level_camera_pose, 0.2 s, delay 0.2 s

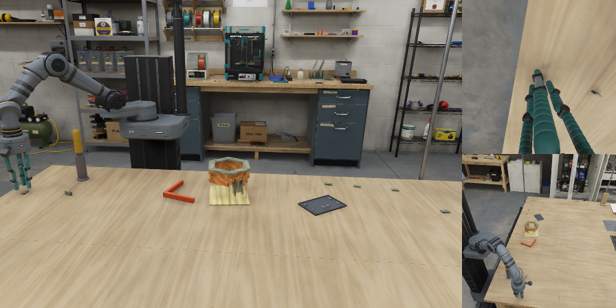R -807 563 1232, 0 100 -1, 60 1 80, 32. Base. Camera 595, 0 33 94, 100 0 0
R298641558500600499560501580032 B500500500

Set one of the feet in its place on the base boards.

R300644559500600499587501548032
